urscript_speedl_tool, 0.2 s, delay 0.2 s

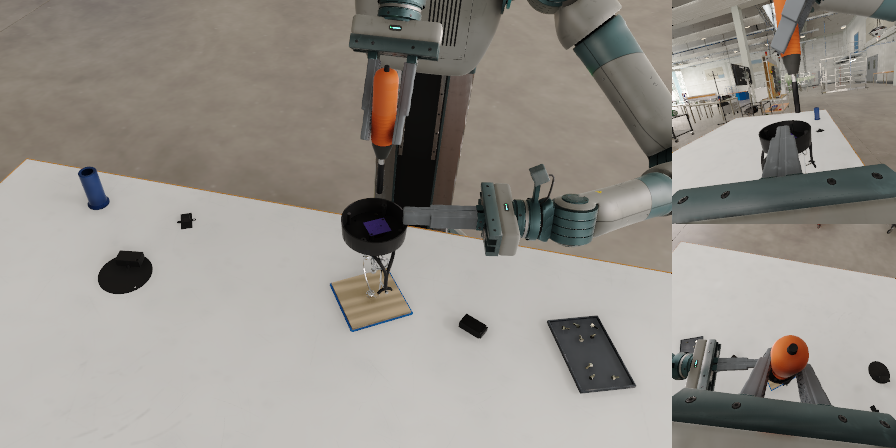R 66 503 736, -14 82 -55, -97 0 25, 36. L 119 648 712, -100 3 8, 8 0 100, 0. Base. Camera 1626, 0 68 73, 100 1 0

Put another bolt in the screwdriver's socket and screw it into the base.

speedl(in_tool([0.117, -0.135, 0.105, 0.00, 0.00, 0.00]), a=5) # right
rq_move(202) # right
speedl(in_tool([-0.033, -0.051, -0.196, 0.00, -0.66, -0.18]), a=5) # left
rq_move(255) # left
set_base([0.000, 0.000, 0.00])
